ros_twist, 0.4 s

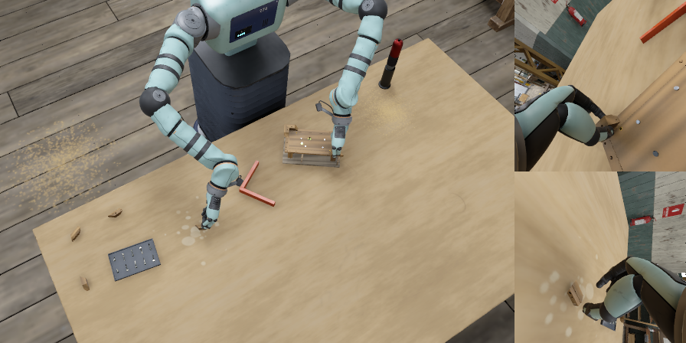R 579 -472 55, -25 -44 -86, 87 -50 0, 19, tips 13 17 104, 12 61 105, 5 37 63. L 603 25 85, 2 1 -100, -82 57 -1, 5, tips 12 -27 104, 13 -51 105, 6 -38 53. Base. Camera 1254 -688 1492, -44 27 -86, 53 85 0

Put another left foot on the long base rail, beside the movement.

right_twist: {linear: {x: 0.000, y: 0.000, z: 0.000}, angular: {x: 0.00, y: 0.00, z: 0.00}}
right_gripper: {position: 0.019}
right_thumb: {thumb_x: 0.000, thumb_y: 0.000, thumb_z: 0.000}
right_index: {index_x: 0.000, index_y: 0.000, index_z: 0.000}
right_middle: {middle_x: 0.000, middle_y: 0.000, middle_z: 0.000}
left_twist: {linear: {x: 0.000, y: 0.000, z: 0.001}, angular: {x: 0.00, y: 0.00, z: 0.00}}
left_gripper: {position: 0.007}
left_thumb: {thumb_x: -0.004, thumb_y: 0.026, thumb_z: 0.007}
left_index: {index_x: -0.003, index_y: -0.027, index_z: 0.007}
left_middle: {middle_x: 0.000, middle_y: 0.000, middle_z: 0.000}
cmd_vel: {linear: {x: 0.000, y: 0.000}, angular: {z: 0.000}}
